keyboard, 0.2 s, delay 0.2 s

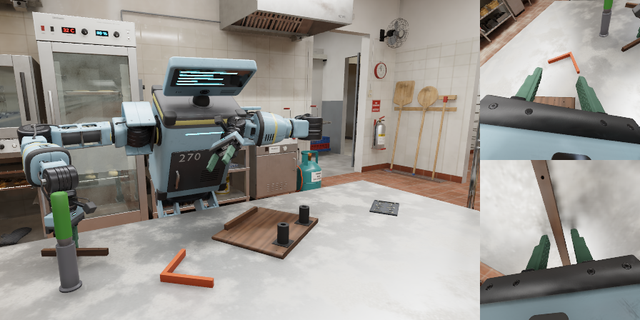R -490 405 793, 0 100 0, 0 0 -100, 36. L -72 187 924, -26 46 -85, -76 45 47, 58. Base. Camera 421, 0 19 98, 100 1 0

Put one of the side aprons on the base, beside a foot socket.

R> x35
